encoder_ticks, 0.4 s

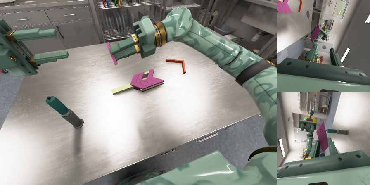R joints 77 48 -53 111 -71 58 7, 492 -52 310, 1 97 -26, 41 -24 -88, 27. L joints 99 59 -81 110 -20 47 -2, 489 87 361, -1 -100 -1, 2 -1 100, 42. Torso joints 229. Base. Head -18 52. Camera 186 -24 495, 58 -19 -79, -32 -95 0
2923,2593,1448,3308,1243,2712,2125,27,3169,2724,1127,3297,1817,2585,2024,42,229,0,0,2048,1838,2639

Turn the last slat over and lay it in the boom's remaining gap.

3031,2576,1331,3166,1079,2938,1640,0,3164,2743,1132,3290,1811,2618,2010,42,229,0,0,2048,1840,2639
